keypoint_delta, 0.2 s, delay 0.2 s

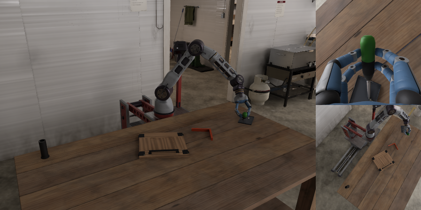R 596 776 1689, 12 78 -61, -96 24 12, 24, tips 18 -20 146, 18 20 146, -18 20 145, -18 -20 145. Base. Camera 881, 0 38 92, 100 0 0

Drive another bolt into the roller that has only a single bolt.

R512499522479503500508496499t500530485i501458474m501459476r501540477 B500500500
